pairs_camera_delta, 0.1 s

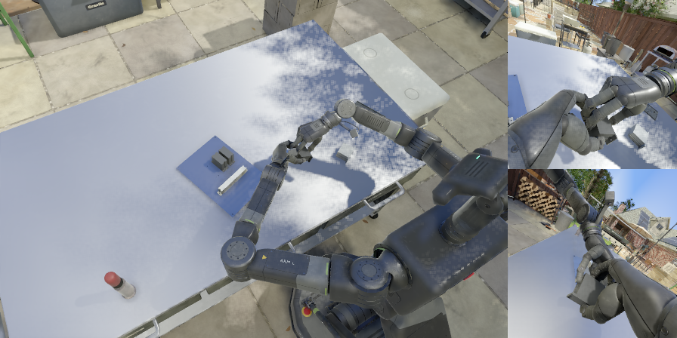R 179 -63 1331, -34 66 66, -82 13 -56, 47, tips 15 16 124, 23 77 125, 6 77 125, -10 43 56, -22 42 51. L 165 -58 1324, 73 1 68, 45 75 -49, 49, tips 15 -15 124, 24 -79 126, 6 -79 125, -10 -41 57, -21 -41 52. Base. Camera 1244, 4 -50 -87

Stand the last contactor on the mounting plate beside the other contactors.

R: position x=+0 y=+0 z=+0 grip=-14 thumb thumb_x=+0 thumb_y=+10 thumb_z=-1 index index_x=-1 index_y=-5 index_z=+0 middle middle_x=+0 middle_y=-5 middle_z=-1 ring ring_x=+0 ring_y=+0 ring_z=+0 little little_x=+0 little_y=+0 little_z=+0 | L: position x=+0 y=+0 z=+0 rotation rx=+0.0 ry=+0.0 rz=+0.0 grip=-15 thumb thumb_x=+1 thumb_y=-15 thumb_z=-2 index index_x=-1 index_y=+9 index_z=-1 middle middle_x=+0 middle_y=+9 middle_z=-2 ring ring_x=+0 ring_y=+0 ring_z=-1 little little_x=+0 little_y=+0 little_z=+0 | base forward=+0 left=+0 turn_left=+0.0
